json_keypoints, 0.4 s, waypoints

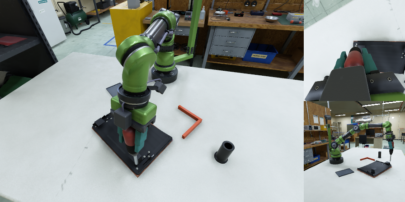R 469 -398 206, 12 -22 -97, -87 -49 1, 41. Camera 678 -441 542, -65 33 -69, 47 88 -2
{"arm": {"points": [454.8, -372.3, 322.8, 495.1, -383.7, 206.3, 442.2, -413.3, 206.7]}}

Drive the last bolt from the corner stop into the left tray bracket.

{"arm": {"points": [456.3, -373.2, 311.7, 492.6, -386.9, 195.3, 448.6, -411.9, 195.6]}}
